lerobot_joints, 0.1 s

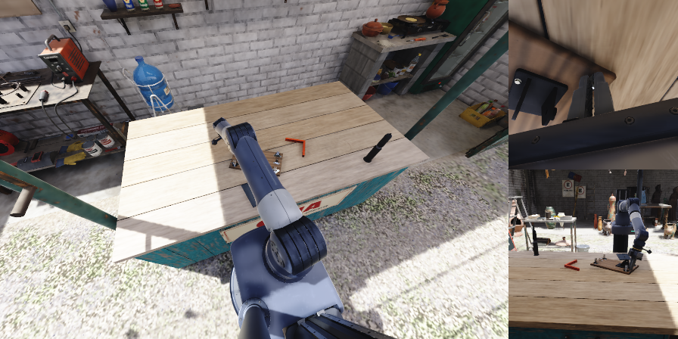R joints -7 89 27 -19 61 85, 734 22 797, 10 -27 -96, 94 35 0, 6. Torso joints 590. Base. Camera 11 132 1604, 54 -18 -82, -31 -95 0
{"j1.pos": -7.2, "j2.pos": 88.6, "j3.pos": 27.0, "j4.pos": -18.8, "j5.pos": 61.1, "j6.pos": 85.1, "grip.pos": 6, "t1.pos": 589.8, "forward.pos": 0.0, "left.pos": 0.0, "turn_left.pos": 0.0}

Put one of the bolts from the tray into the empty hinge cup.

{"j1.pos": -7.2, "j2.pos": 88.7, "j3.pos": 27.1, "j4.pos": -18.8, "j5.pos": 61.0, "j6.pos": 85.2, "grip.pos": 0, "t1.pos": 589.8, "forward.pos": 0.0, "left.pos": 0.2, "turn_left.pos": 0.0}
